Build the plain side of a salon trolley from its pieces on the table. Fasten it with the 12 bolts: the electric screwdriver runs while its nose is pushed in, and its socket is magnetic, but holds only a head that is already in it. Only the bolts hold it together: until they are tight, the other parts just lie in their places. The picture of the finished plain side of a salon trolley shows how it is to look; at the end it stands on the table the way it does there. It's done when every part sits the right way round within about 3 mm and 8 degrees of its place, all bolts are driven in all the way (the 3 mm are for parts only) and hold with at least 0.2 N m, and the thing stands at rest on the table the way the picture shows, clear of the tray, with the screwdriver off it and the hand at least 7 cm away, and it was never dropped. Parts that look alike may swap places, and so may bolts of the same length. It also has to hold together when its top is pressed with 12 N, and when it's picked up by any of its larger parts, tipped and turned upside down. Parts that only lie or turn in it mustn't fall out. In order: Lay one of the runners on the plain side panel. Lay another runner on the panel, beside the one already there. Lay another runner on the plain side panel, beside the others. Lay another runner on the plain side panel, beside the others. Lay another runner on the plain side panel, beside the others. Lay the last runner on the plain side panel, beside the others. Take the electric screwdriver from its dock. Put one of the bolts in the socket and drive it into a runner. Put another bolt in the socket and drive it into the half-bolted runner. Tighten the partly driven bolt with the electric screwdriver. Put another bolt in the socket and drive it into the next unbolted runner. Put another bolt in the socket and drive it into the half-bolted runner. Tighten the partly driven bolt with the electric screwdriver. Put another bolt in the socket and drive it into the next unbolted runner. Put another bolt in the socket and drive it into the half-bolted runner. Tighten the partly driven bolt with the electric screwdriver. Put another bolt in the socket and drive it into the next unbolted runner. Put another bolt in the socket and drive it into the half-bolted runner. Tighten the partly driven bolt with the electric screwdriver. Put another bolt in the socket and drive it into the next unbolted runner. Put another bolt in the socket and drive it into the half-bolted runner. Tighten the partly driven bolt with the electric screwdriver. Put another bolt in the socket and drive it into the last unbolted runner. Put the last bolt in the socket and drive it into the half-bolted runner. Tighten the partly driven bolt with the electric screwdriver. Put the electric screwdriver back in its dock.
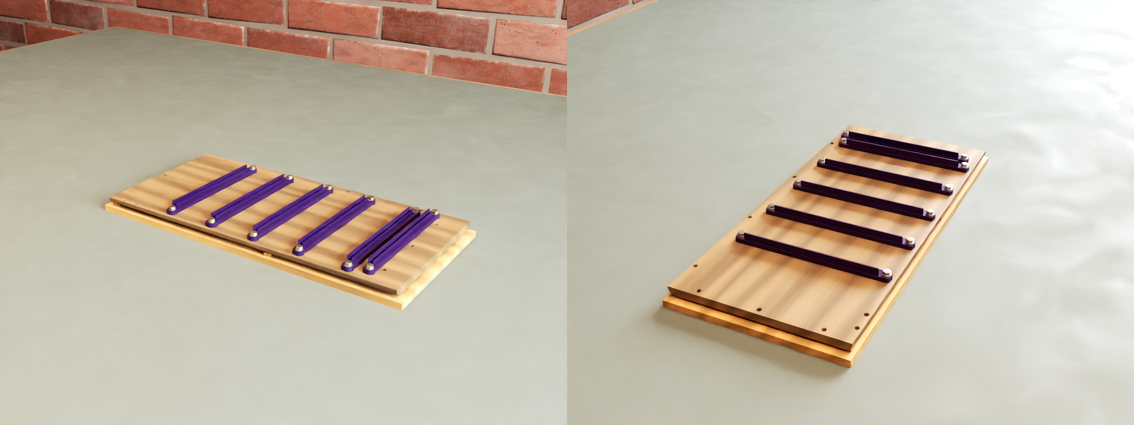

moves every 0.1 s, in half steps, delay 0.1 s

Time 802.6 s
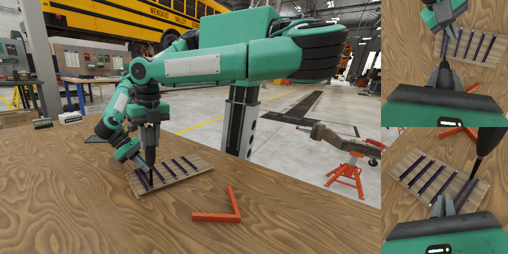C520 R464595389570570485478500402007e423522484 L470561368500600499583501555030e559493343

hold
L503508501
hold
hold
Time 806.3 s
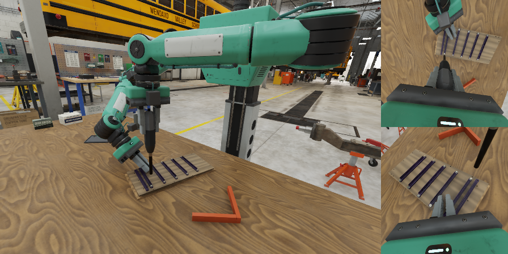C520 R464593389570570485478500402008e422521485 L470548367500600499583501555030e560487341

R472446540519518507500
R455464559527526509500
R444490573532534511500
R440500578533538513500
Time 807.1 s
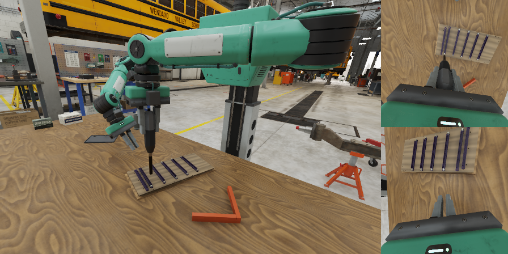C520 R443586416551585488436528429008e410506507 L470548367500600499583501555030e560487341

R443496576527544516500
R443496576526544517500
R443496576523544516500
R442494574521544516500
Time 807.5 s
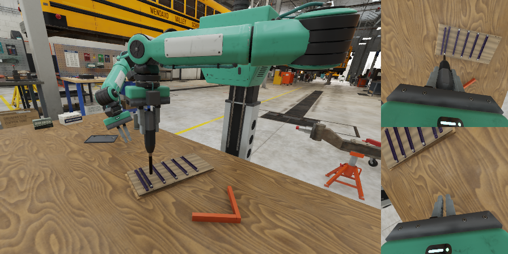C520 R429585433537593491413531461008e408497521 L470548367500600499583501555030e560487341

R441496577519546517500
R441496577517546516500
R441496577517546516500
R441496575515546517500
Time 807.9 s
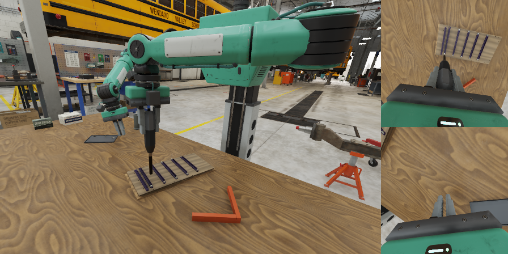C520 R416585450523597494403523498008e408491535 L470548367500600499583501555030e560487341

R439494576513548518500e509472547
R440494578511548519500
R443498576510546520500
R456520561505538515500
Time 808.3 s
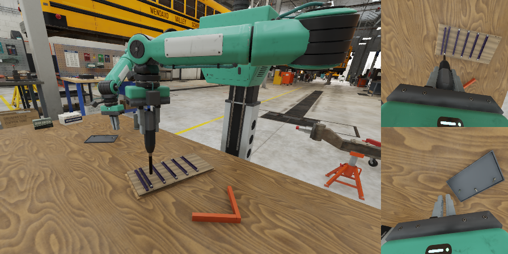C520 R402584467508600498407508535008e411485547 L470548367500600499583501555030e560487341

R470540543503528512500
R484544523503514507500
R497534508
R503518501
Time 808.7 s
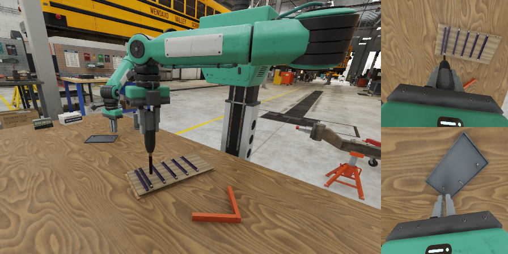C520 R396593475501600500414500551008e413486550 L470548367500600499583501555030e560487341

hold
hold
hold
hold
hold
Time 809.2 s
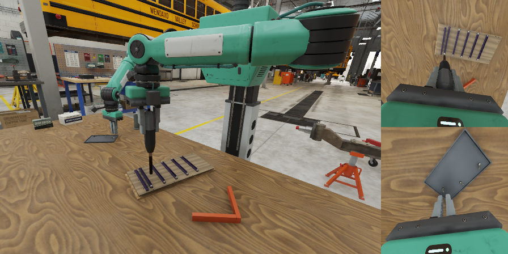C520 R396594475500600500414500551008e412486550 L470548367500600499583501555030e560487341

hold
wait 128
R498502492498502501500
R491510482498504501505
R490518478
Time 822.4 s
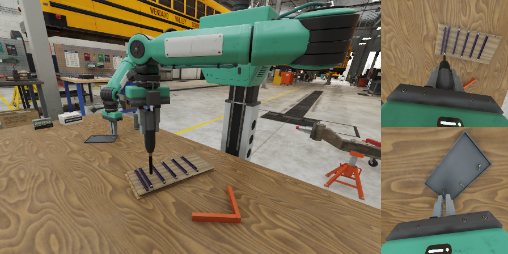C520 R395595474500600499414501552008e412487550 L470548368499600499583501555030e560487341

R490522478500502500500
R495518485500502500500
R500514496
R501508502
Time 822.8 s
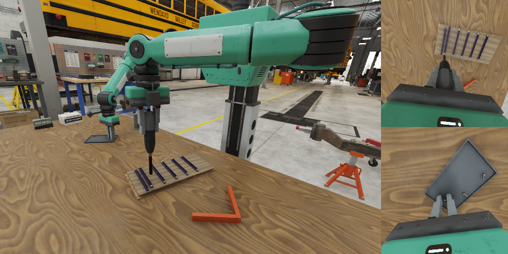C520 R393600470501600499415501553012e411491544 L470548367500600499583501555030e560487341

R503502501500500500487
hold
hold
hold
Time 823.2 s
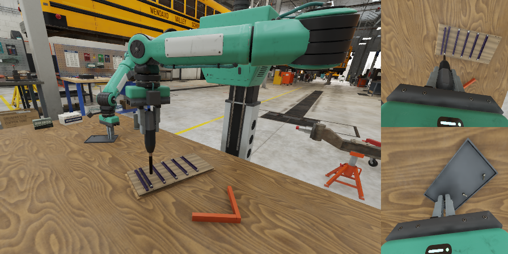C520 R393600470501600500415501553006e411491544 L470548367499600499583501555030e560487341

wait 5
R503494501
R500484500
R493484499
R487492500
R488502499
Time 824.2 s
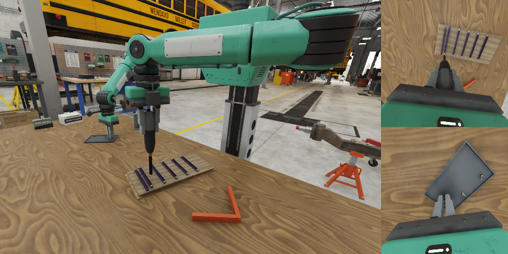C520 R392598470501600499415501553006e411490544 L470548367500600499583501555030e560487341

R496508497
R502506499
R503500501501500502516
hold
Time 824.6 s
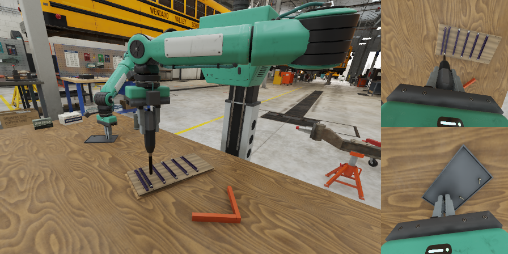C520 R390600469501600500415501553007e411491543 L470548367500600499583501555030e560487341

hold
hold
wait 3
R503490501
R503482501
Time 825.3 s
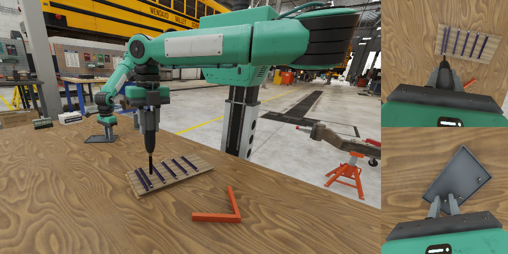C520 R390600469500600500415500553022e411491543 L470548367500600499583501555030e560487341

R510474511
R516472524498500501487
R517478525
R514488520500500500500
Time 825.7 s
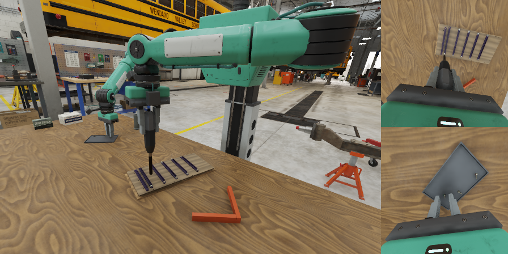C520 R392595473500600499415500553012e412487549 L470548367500600499583501555030e560487341

R510494511
hold
hold
hold
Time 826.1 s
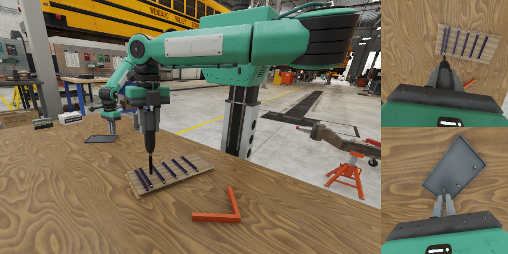C520 R393594474500600499415500553008e412487550 L470548367500600499583501555030e560487341

hold
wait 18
R502504499500506500500 L504490513
R500514496500516500500e493506481 L504482531
R500520496500518500500 L505470553
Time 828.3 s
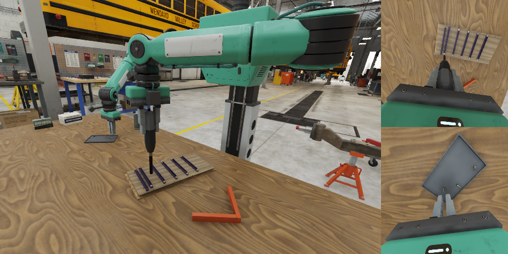C520 R393595474500600500417501556008e412487549 L471547369500600499583501555030e559487341

R501520497500514500500 L510462573
R502518499 L511454583
R502512499500502500500 L509450584
R503506501 L508452582502500499500
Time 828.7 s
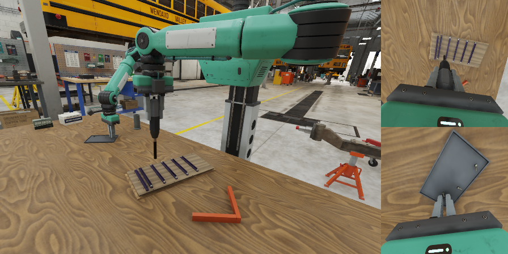C520 R393600473501600499422501563008e411489546 L472539385499600499583501555030e554483343

R503502501501500502492 L508458581
L506466564
R504502500500500500500 L506478541
L505488520
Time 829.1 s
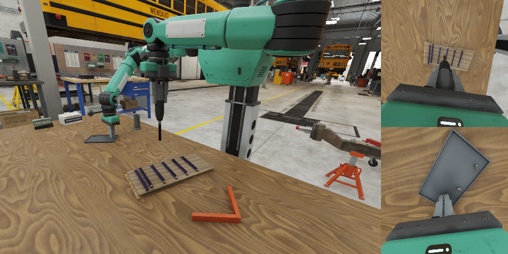C520 R393600474500600500422500563002e411489546 L473532400499600500583501555030e549481346

hold
L503496501
hold
R504488500
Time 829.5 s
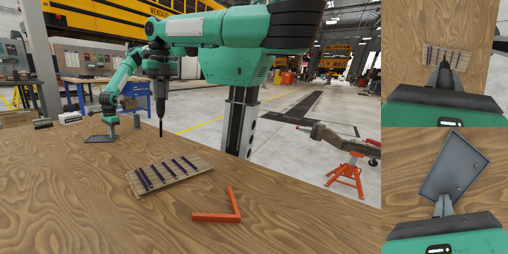C520 R393600474500600500423500563002e411489546 L473531402500600500583500555030e548481346

R505470497
R516448488499490494500
R534436475501474484500
R554450456501458475500
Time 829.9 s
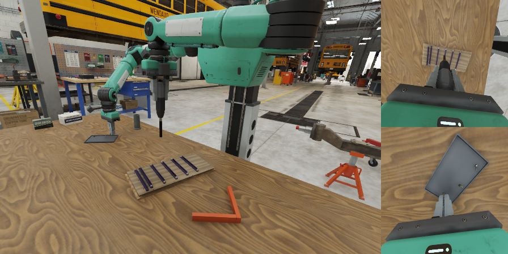C520 R395593472504600500419503559002e412487548 L473531403500600500583500555030e548481346

R572474441498444468500
R577488434493440463500
R577492434490440460500
R579492438485440460500e489526430
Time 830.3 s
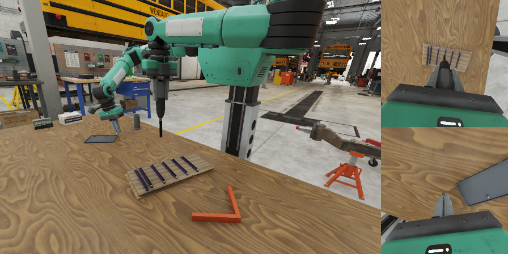C520 R410587459528596503406527520002e409489540 L473531402500600500583500555030e548481346

R577488439480442459500
R576488437476444458500
R576490437472446460500
R577490434468448460500
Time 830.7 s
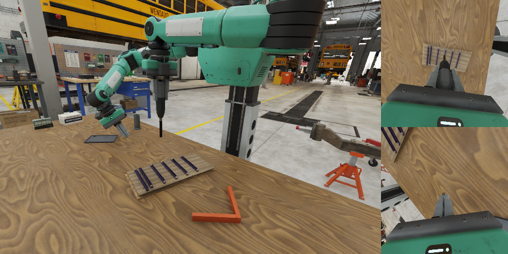C520 R428585443557582507424556468002e408498522 L473531402500600500583500555030e548481346

R577490434464450457500
R576490437461454456500
R575488435460458457500
R576486437455462457500
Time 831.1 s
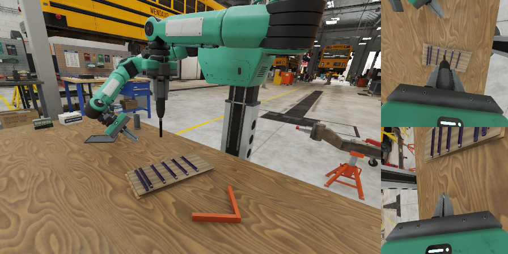C520 R445583428578562510462559429002e412510507 L473531402500600500583500555030e547481346

R578486436452466456500
R578486436451470457500e541552427
R577484439449472458500
R573484440449476458500
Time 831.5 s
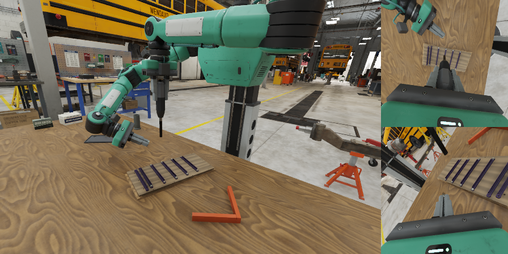C520 R461580413592538512499533406002e420521492 L473531402500600500583500555030e547480346

R566486444452482459500
R552488455459488466500
R535492472474494479500
R520494486486498489500
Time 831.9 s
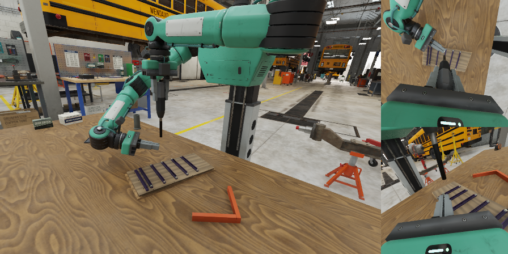C520 R472578403598518513513503401002e430530481 L473531402500600500583500555030e547481347

hold
hold
hold
hold
hold
R503498501
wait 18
L503504501
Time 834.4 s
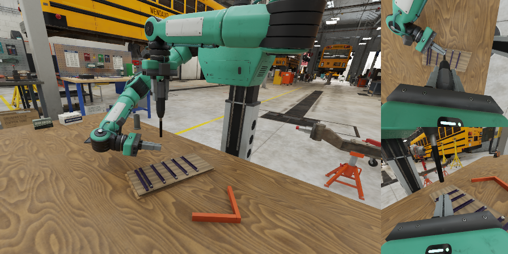C520 R473578403598516513513500401002e431531481 L473531402500600500583500555030e547481346

L502516504
L501526506
L500526504
L501518502
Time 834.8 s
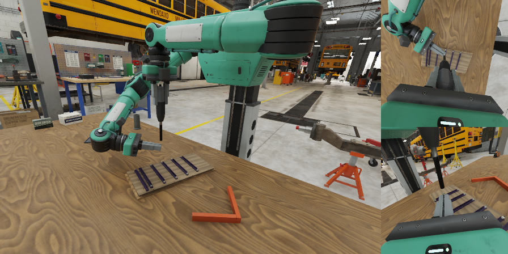C520 R473578403598516513513500401002e431531481 L473536403500600500583500555030e547484347

L501510502
L500504500
hold
L504498498
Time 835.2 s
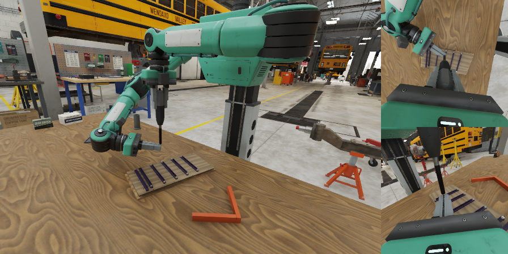C520 R473578403598516513513500401002e431531481 L472538403500600500583500555030e547484347

hold
L506498499500496500500
R503496501 L506498504500488500500
L504498505500480500500
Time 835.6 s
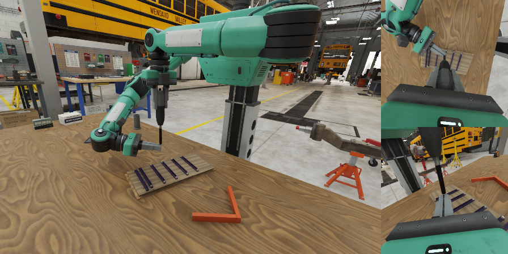C520 R473578403598517513513500401002e431531481 L473538403499600500582500557030e547485347

L503498505500472500500
L499498503500464500500
L498498501500462500500
L499498498500460500500
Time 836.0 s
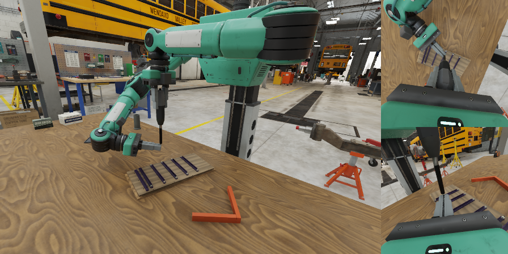C520 R473578403598517513513500401002e431531481 L472538403500600500564500577030e547486348

L501498497500460500500
L504498498498464501500
L504498500498470501500
L505498502500492500500
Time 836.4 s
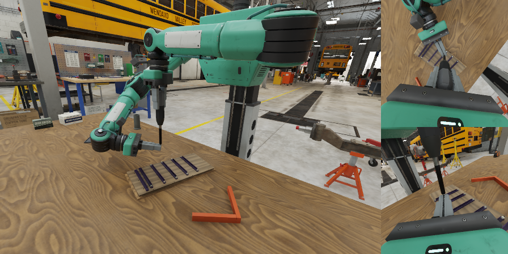C520 R473578403598517513513500401002e431531481 L472538403500600500540500592030e547487348

L504500503500526500500
L503498501500552500500
L503496501500564500500
L503496501500566500500
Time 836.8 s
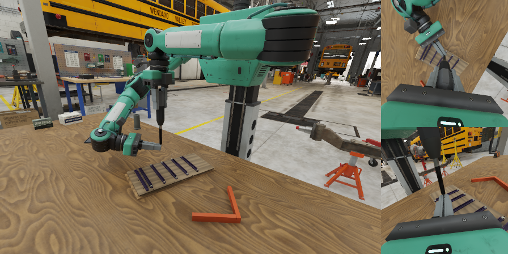C520 R473578403598516513513500401002e431531481 L472539403500600500563500578030e547486348

L503494501500568500500
L503496501500568500500
L503496501500568500500
L503496501500566500500
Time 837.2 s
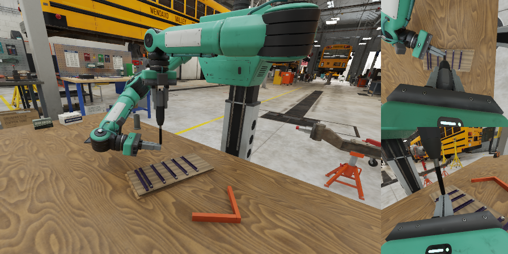C520 R473578403598516513513500401001e431531481 L472539403500600500593500536030e547484347

L504496503500562500500
L504496503498546501500
L503496501500514500500
L503496501500486500500
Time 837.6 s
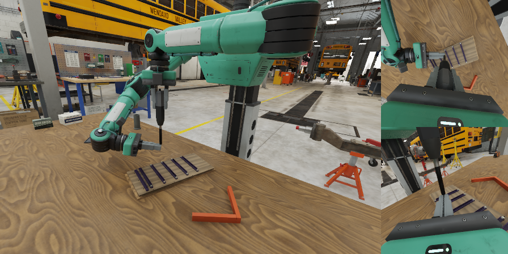C520 R473578403598516513513500401001e431531481 L473539403500600499600500498030e547482347

L504496500500474500500
L504496500500476500500
L503496501500486500500
hold
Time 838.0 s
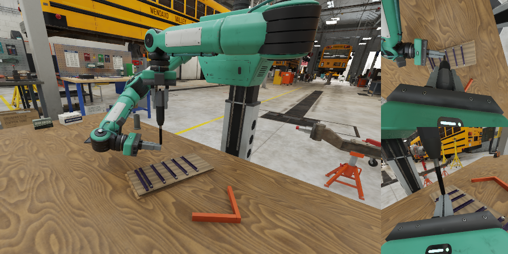C520 R473578403598516513513500401002e431531481 L473539403500600500599500515030e547483347

hold
hold
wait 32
R503498501500500500514
hold
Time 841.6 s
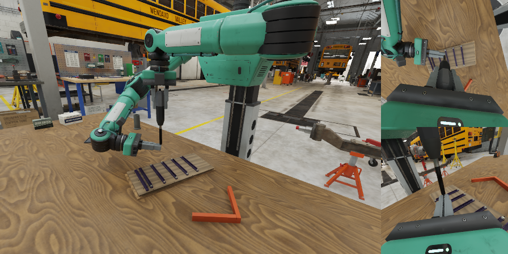C520 R473578403598516513513500401002e431531481 L473539403500600500599500515030e547483347

hold
hold
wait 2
R498498501
R483496497
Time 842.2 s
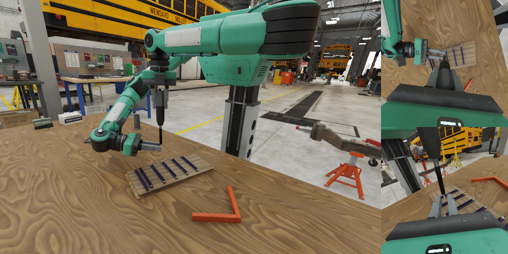C520 R473578403598516513513500401016e431531481 L473539403500600500599500515030e547483347

R464494489500502504500
R452504470501508520500
R453520452501516535500 L502498499
R461528441502522546500 L490504494500492500500
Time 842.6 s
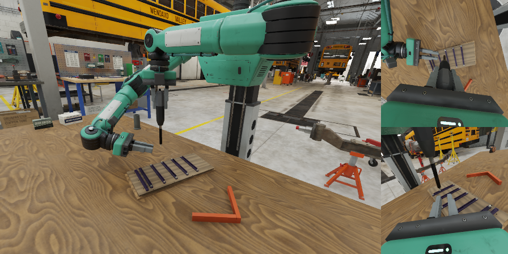C520 R464579398596526509509502400016e430528478 L473539403500600500599500515030e547483347

R467534436502526550496 L476514487500482500500
R466536434501528553500 L457528479500472500500
R467536436499528549497 L444540471498462501500
R474536450498522538500e496482482 L441542469498460501500
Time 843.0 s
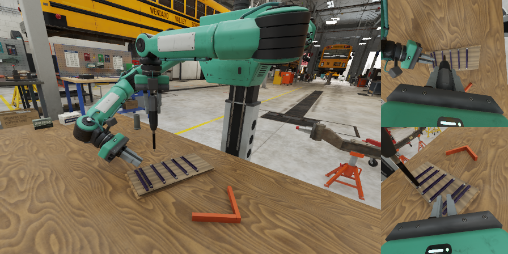C520 R455588382578562490486502401007e426521474 L463545398501600500594500535030e543486351

R487536468499516525500 L445538469499462503500
R498528486499508512500 L460528477501472502500
R504522498 L478516486500482500500
L490504494
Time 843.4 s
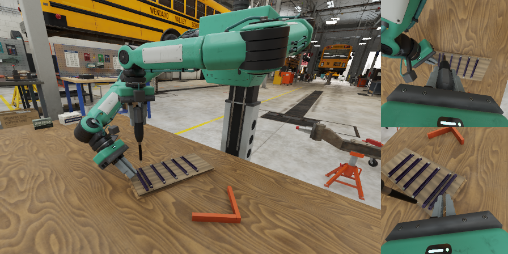C520 R453594377569570485479500402007e426520472 L454552393500600500585500553030e539490354

R503500501
hold
R503498501
hold
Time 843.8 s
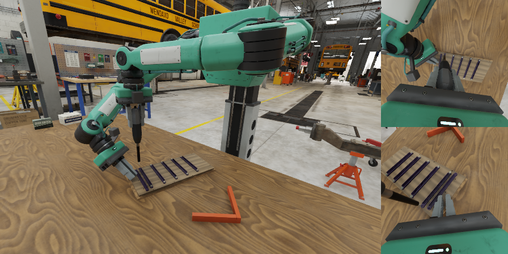C520 R453595378569570485479500402007e427521472 L453553393500600499583500555030e538490355

hold
hold
hold
hold
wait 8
